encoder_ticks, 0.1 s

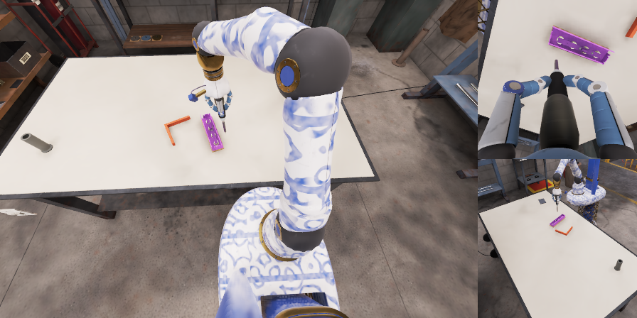R joints -8 24 24 90 -13 69 28, 494 192 206, 2 -5 -100, 99 12 1, 23, tips 0 -19 146, 17 9 146, -17 10 146. Torso joints 454. Base. Camera 6 148 700, 48 -2 -88, -5 -100 0
1961,2326,2319,3073,1896,2831,2366,23,0,-19,146,17,9,146,-17,10,146,454,0,0,2048

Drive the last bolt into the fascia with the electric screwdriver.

1915,2361,2322,3035,1882,2838,2412,8,-2,3,133,-6,-2,133,12,-10,124,454,0,0,2048
